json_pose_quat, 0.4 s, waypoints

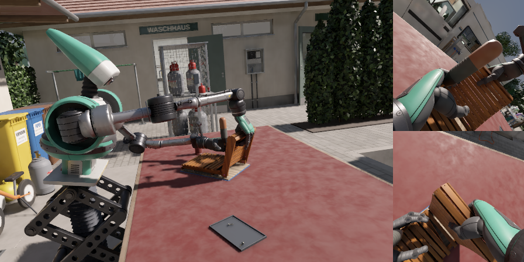R 678 -19 143, -39 31 -87, 78 -39 -49, 0, tips 31 41 122, 21 50 124, 6 47 124, -12 43 119, -27 84 110. L 642 69 102, 12 -99 -8, -99 -12 0, 62, tips 15 -8 125, 21 -85 125, 4 -85 125, -13 -86 121, -28 -88 110. Base. Camera 359 -1144 481, 12 97 -22, 99 -14 -9
{"right": {"position": [0.678, -0.019, 0.143], "rotation": [0.241, -0.828, -0.499, 0.088], "gripper": 0.000, "thumb": [0.031, 0.041, 0.122], "index": [0.021, 0.050, 0.124], "middle": [0.006, 0.047, 0.124], "ring": [-0.012, 0.043, 0.119], "little": [-0.027, 0.084, 0.110]}, "left": {"position": [0.642, 0.069, 0.102], "rotation": [0.450, 0.553, -0.486, 0.506], "gripper": 0.062, "thumb": [0.015, -0.008, 0.125], "index": [0.021, -0.085, 0.125], "middle": [0.004, -0.085, 0.125], "ring": [-0.013, -0.086, 0.121], "little": [-0.028, -0.088, 0.110]}, "base": [0.000, 0.000, 0.000]}

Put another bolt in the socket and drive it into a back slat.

{"right": {"rotation": [0.242, -0.828, -0.498, 0.086], "thumb": [0.023, 0.081, 0.099], "index": [0.019, 0.029, 0.113], "middle": [0.005, 0.036, 0.118], "ring": [-0.011, 0.041, 0.119], "little": [-0.028, 0.085, 0.110]}, "left": {"position": [0.642, 0.069, 0.101], "rotation": [0.449, 0.553, -0.486, 0.506], "thumb": [0.015, -0.008, 0.124], "middle": [0.004, -0.086, 0.125], "ring": [-0.012, -0.085, 0.121], "little": [-0.028, -0.087, 0.110]}}
